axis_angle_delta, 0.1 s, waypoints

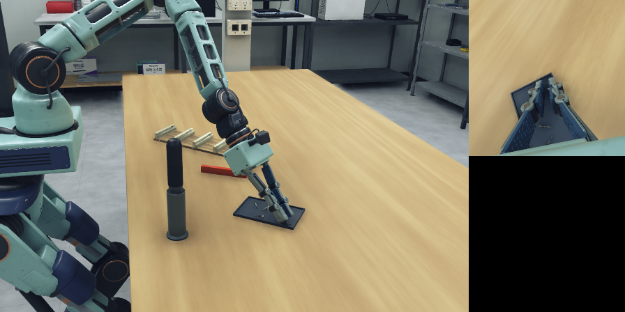R 553 -263 788, 42 -49 -77, -77 -64 -1, 11. Base. Camera 230 -1149 1330, 21 89 -40, 97 -22 2

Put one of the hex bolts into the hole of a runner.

position: 0.0 -0.1 -0.4
base: 0.0 0.1 0.0
